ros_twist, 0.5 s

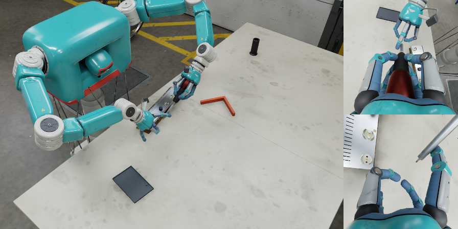R 455 -10 80, 24 56 -79, 91 -40 -1, 6, tips 0 -10 109, 77 0 121, 0 10 110, -77 0 121. L 479 116 194, -10 -74 -67, -64 -47 61, 22, tips 0 19 121, 18 0 122, 0 -17 122, -18 0 121. Base. Camera 1098 -713 1091, -45 56 -70, 78 63 0

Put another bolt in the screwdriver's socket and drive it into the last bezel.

right_twist: {linear: {x: -0.053, y: -0.139, z: 0.055}, angular: {x: -0.24, y: 0.16, z: -0.08}}
right_gripper: {position: 0.008}
right_thumb: {thumb_x: 0.000, thumb_y: -0.004, thumb_z: 0.003}
right_index: {index_x: 0.034, index_y: 0.000, index_z: -0.022}
right_middle: {middle_x: 0.000, middle_y: 0.001, middle_z: 0.002}
right_ring: {ring_x: -0.036, ring_y: 0.000, ring_z: -0.022}
left_twist: {linear: {x: -0.074, y: -0.074, z: 0.022}, angular: {x: 0.55, y: -0.49, z: -0.51}}
left_gripper: {position: 0.008}
left_thumb: {thumb_x: 0.000, thumb_y: 0.000, thumb_z: 0.000}
left_index: {index_x: 0.000, index_y: 0.000, index_z: 0.000}
left_middle: {middle_x: 0.000, middle_y: 0.000, middle_z: 0.000}
left_ring: {ring_x: 0.000, ring_y: 0.000, ring_z: 0.000}
cmd_vel: {linear: {x: 0.000, y: 0.000}, angular: {z: 0.000}}
